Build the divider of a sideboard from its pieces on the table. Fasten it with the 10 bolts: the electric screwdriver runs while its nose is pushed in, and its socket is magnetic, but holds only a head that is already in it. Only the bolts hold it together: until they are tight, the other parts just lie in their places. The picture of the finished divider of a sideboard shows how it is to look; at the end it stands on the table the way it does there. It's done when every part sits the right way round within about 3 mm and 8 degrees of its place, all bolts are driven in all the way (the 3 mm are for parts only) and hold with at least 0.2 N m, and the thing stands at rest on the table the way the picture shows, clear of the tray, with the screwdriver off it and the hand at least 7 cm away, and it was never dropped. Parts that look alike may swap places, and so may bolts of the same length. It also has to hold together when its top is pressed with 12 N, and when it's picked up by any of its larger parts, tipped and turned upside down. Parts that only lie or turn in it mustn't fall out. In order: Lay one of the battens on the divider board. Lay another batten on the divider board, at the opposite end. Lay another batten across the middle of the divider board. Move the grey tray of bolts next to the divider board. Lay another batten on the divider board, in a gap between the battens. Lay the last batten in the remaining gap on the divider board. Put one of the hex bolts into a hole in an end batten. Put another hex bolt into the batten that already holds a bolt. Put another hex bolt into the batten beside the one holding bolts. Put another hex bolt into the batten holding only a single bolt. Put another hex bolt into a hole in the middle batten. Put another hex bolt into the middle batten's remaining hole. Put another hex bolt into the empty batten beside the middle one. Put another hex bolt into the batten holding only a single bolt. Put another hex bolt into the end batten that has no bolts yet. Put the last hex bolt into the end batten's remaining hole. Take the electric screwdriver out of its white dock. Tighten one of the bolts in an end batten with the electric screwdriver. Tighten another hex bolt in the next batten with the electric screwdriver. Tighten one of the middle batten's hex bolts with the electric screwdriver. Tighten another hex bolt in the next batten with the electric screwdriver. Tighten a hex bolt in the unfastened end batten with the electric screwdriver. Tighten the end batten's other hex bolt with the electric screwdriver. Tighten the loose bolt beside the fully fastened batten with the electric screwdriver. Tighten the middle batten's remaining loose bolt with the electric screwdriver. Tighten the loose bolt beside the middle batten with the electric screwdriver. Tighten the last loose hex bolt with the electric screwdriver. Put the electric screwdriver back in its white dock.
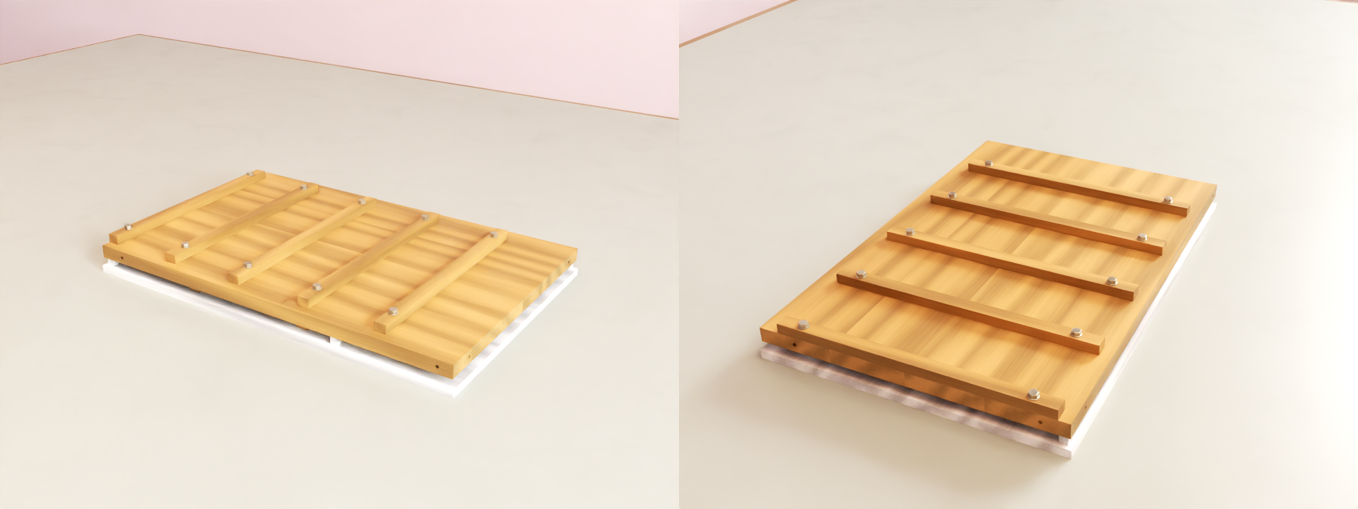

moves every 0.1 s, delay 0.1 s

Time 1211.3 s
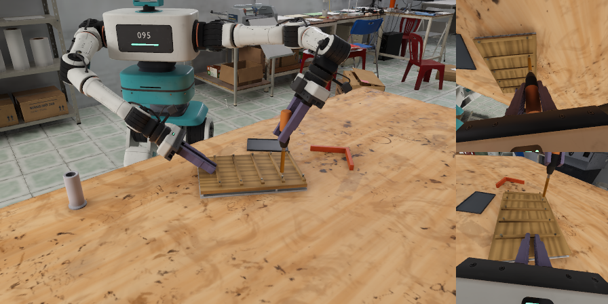C527 R490638491581557493491499400012e378572537 L536606479451587490520500402030e558549560

L501502499501501500500
hold
L501501499500500500500
L501501499
hold
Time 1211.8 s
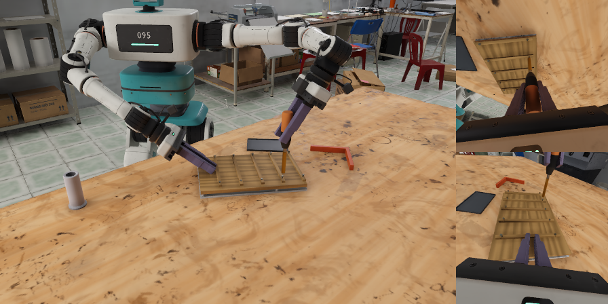C527 R490638491582557493491499400012e378572537 L537606479451587491519501402030e557549560

hold
hold
hold
hold
hold
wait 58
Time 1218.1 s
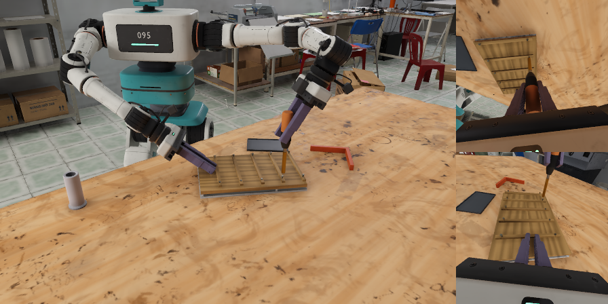C527 R490638491582557493491499400012e378572537 L537606479451587491519501402030e557549560

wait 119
L500502499
L500503499
L500505499
L500506498
L500506498
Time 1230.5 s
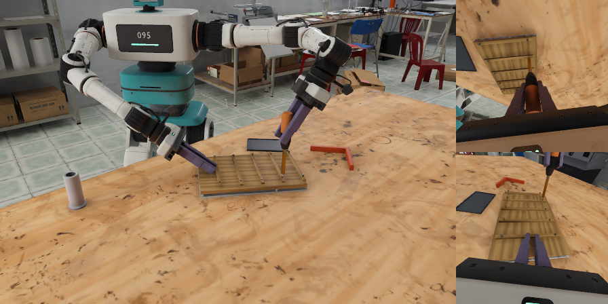C527 R490638491582557493491499400012e378572537 L537607479451587491519501402030e557549560

L500505499
L500504500
hold
L501503499
hold
